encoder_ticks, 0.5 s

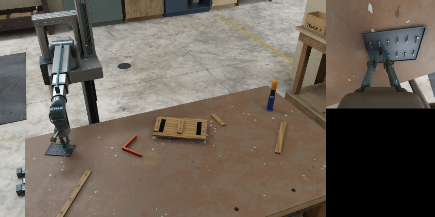R joints 10 79 74 72 0 -79 -159, 636 -108 29, 0 0 -100, -51 -86 0, 11. Torso joints 640. Base. Camera 2114 -33 1209, -78 27 -56, 34 94 -2
2167,2948,74,72,2048,1147,234,11,640,0,0,2048

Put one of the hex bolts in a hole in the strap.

2169,2937,77,75,2052,1155,224,11,640,0,0,2048
